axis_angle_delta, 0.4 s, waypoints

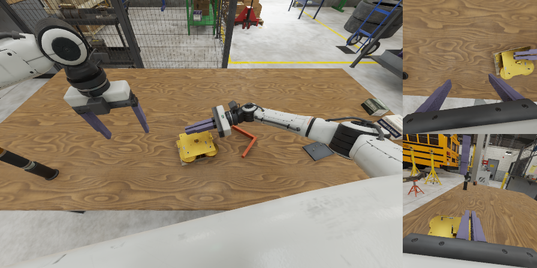R 500 -35 108, 5 96 -26, 100 -5 2, 6. L 459 166 209, 0 0 -100, 0 -100 0, 110. Base. Head -12 54. Camera 142 -15 569, 58 -12 -81, -21 -98 0

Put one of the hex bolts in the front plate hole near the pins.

right position: 0.8 2.9 -1.2; rotation: 0.95 0.21 -0.23 4.1; gripper: 0.0
left position: 0.0 0.0 0.0
base: 0.0 0.0 0.0
